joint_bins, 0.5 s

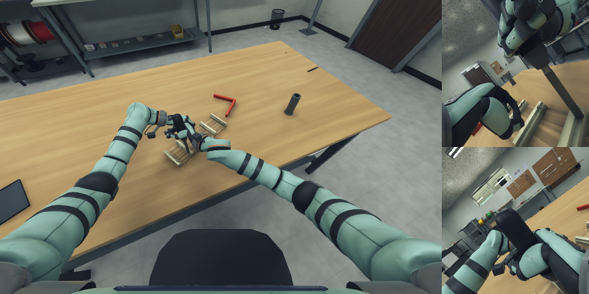R joints 45 11 -52 87 16 -20 118, 486 189 158, -7 99 -10, 100 7 -6, 0, tips 12 34 101, 18 33 102, 3 25 97. L joints 45 25 -10 60 117 -90 -40, 570 129 61, -5 -47 -88, -31 84 -44, 0, tips 15 -35 90, 16 -44 91, 5 -36 58. Torso joints 227. Base. Head 0 48. Camera 144 1 579, 55 0 -83, 0 -100 0

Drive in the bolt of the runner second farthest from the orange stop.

128 128 128 128 128 128 128 0 128 128 128 128 128 128 128 128 128 128 128 128 128 128 128 128 0 128 128 128 128 128 128 128 128 128 128 128 128 128 128 128
